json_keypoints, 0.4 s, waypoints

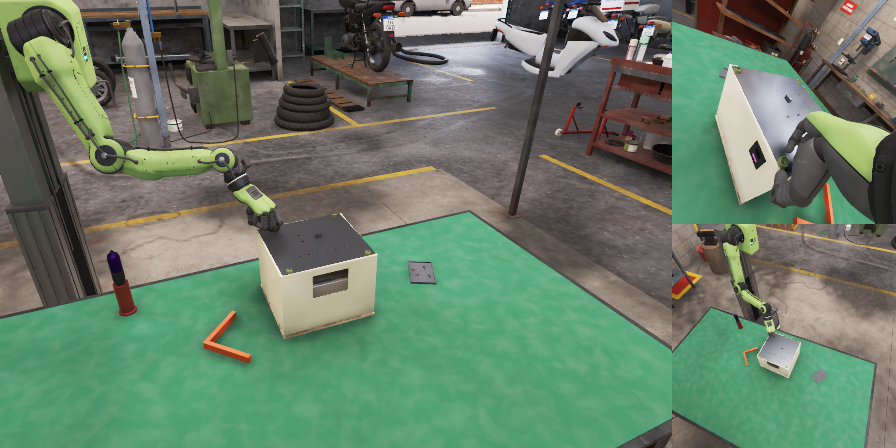R 571 -428 195, 0 0 -100, 72 -70 0, 17, tips 17 24 107, 17 69 108, 7 43 74, -10 41 66. Base. Camera 488 -1543 846, 22 84 -49, 97 -25 1
{"arm": {"points": [570.4, -427.9, 315.5, 557.5, -415.0, 195.5, 583.9, -440.6, 195.5], "thumb": [17.5, 24.5, 107.0], "index": [17.5, 69.1, 107.8], "middle": [6.6, 43.4, 74.0], "ring": [-10.1, 40.5, 65.7]}, "base": [0.0, 0.0, 0.000]}

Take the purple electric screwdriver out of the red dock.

{"arm": {"points": [569.9, -427.6, 359.4, 557.8, -414.2, 239.4, 582.6, -441.0, 239.4], "thumb": [17.4, 24.6, 107.0], "index": [17.5, 69.2, 107.7], "middle": [6.6, 43.5, 73.3], "ring": [-10.1, 40.5, 65.8]}}
